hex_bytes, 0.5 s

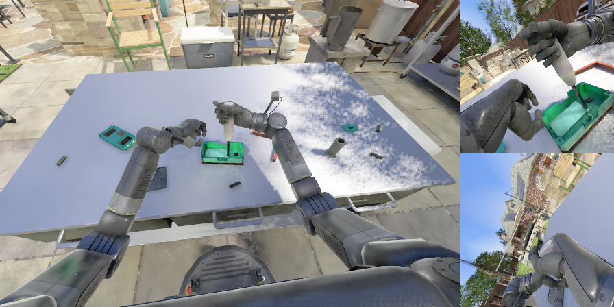R -57 371 446, -87 -25 -41, -46 14 88, 0, tips 37 65 102, 19 34 73, 5 32 73, -9 28 70, -21 28 67. L -102 506 447, 35 91 21, -28 32 -90, 1, tips 18 -35 107, 18 -58 108, 6 -43 74, -10 -40 66, -21 -39 59. Base. Head -7 50. Camera 589, 1 80 59, 100 -1 0

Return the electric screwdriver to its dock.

91D81D811800800800FFF80080080080080080080080080080080080080080080075287571F82E7767D5FE5800800800800800800800800800800800800800800800800800800800800
